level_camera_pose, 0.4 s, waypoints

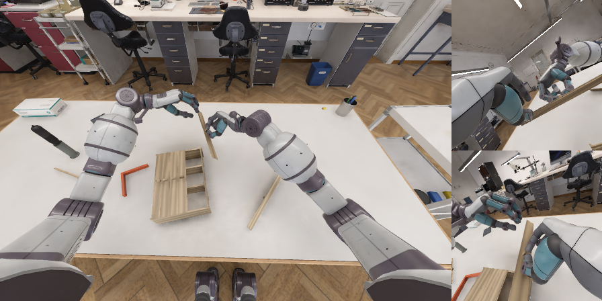R -87 518 483, -76 63 -16, -17 5 98, 0, tips 24 45 132, 28 68 135, 9 56 79. L -155 463 558, 65 74 15, -71 67 -22, 20, tips 21 -38 153, 30 -78 154, 6 -79 155. Base. Camera 714, 0 81 59, 100 0 0
R478629371424563484483505598000t500500500i500500500m500500500 L461616389565574515429567478020t500500500i500500500m500500500 B500500500

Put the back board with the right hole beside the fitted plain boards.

R478630371t501505499i501495497 L460614389565574515429567478020
